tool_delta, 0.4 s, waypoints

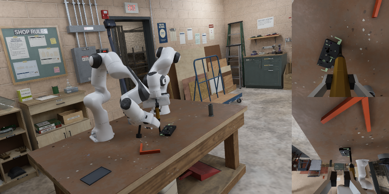R -44 473 1272, 36 75 55, -83 0 55, 13. L 27 439 1509, 1 100 1, -100 1 -3, 28. Camera 643, -3 21 98, 99 13 0

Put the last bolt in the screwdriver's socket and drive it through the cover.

R500500500500499500500 L499499502500500499472
